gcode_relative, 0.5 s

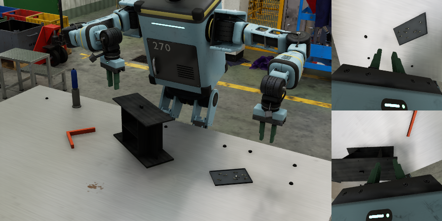R 449 -83 267, 0 0 -100, -31 -95 0, 34. L 402 580 178, -1 0 -100, 0 -100 0, 28. Base. Camera 1845 976 966, -78 -45 -42, -50 86 1

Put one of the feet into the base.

T1 G91 G1 X5.1 Y-105.6 Z15.3 A0.1 B-0.3 C8.8 S34.1
T2 G91 G1 X-15.9 Y79.2 Z-83.9
